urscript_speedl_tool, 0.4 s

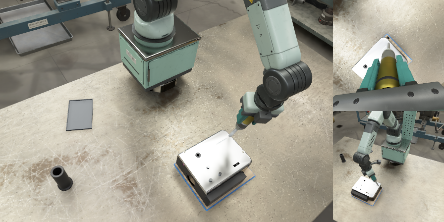R 286 585 428, -1 97 23, 100 1 -1, 34. Camera 829, 6 80 60, 100 -8 0

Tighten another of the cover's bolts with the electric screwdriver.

speedl(in_tool([0.002, -0.001, 0.006, 0.00, 0.00, 0.00]), a=5)
rq_move(192)
